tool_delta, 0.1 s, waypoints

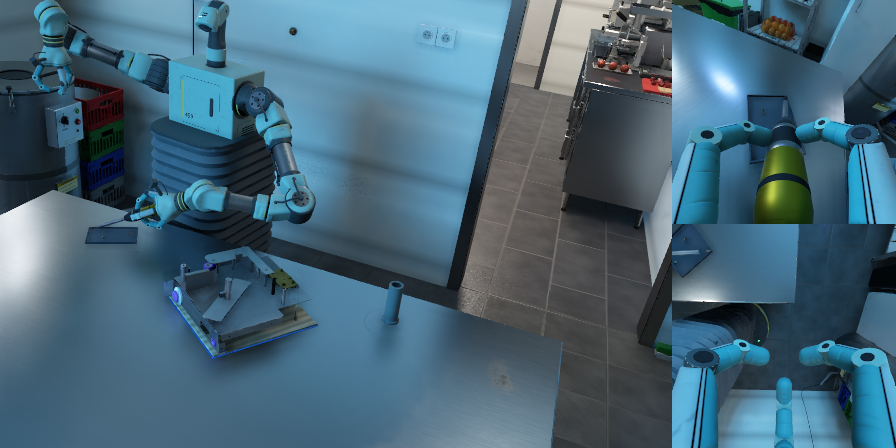R -820 677 2048, 1 100 0, -65 0 76, 36, tips 0 -26 133, 23 13 133, -22 13 133. L -503 945 1769, -89 44 12, -21 -63 74, 28, tips 0 22 133, 17 -12 131, -22 -6 131. Base. Camera 1025, 5 46 89, 99 -11 0

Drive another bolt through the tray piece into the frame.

R500500500500500500501t500499500i501500500m501499499 L496498509500500500485t500485490i478514480m522509484 B500501500
